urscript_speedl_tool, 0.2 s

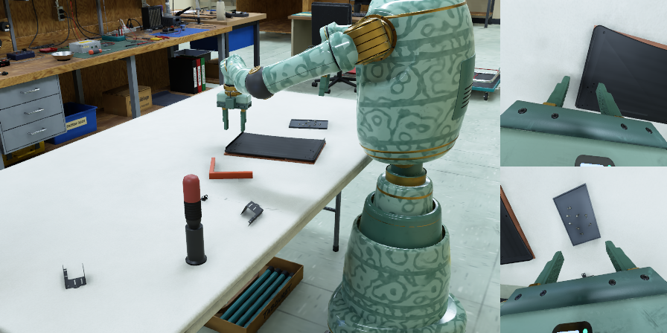R 270 511 1971, -10 99 -3, 28 5 96, 79. L -64 580 1760, -1 100 0, 95 1 -32, 51. Base. Camera 648, -1 38 92, 100 2 0

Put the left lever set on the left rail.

speedl(in_tool([-0.092, 0.163, 0.067, 0.04, 0.13, -0.41]), a=5) # right
rq_move(72) # right
speedl(in_tool([0.000, 0.000, 0.000, 0.00, 0.00, 0.00]), a=5) # left
rq_move(137) # left
set_base([0.000, 0.000, 0.00])
